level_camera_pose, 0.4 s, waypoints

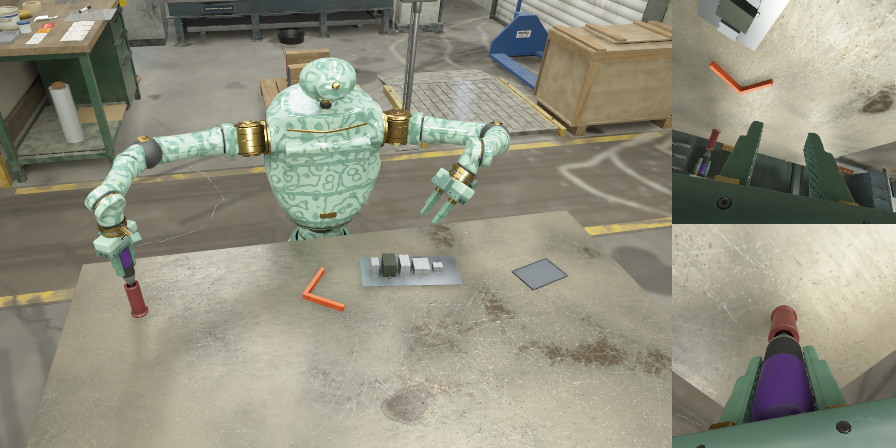R -558 915 1039, 0 100 0, -35 0 -94, 37. L 267 806 1136, -56 78 -29, 46 0 -89, 40. Base. Camera 1090, 1 59 80, 100 -1 0
R361729510500600500465500406037 L567702534444578471546500411040 B500500500

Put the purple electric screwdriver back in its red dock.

R361731510500600500465500406020
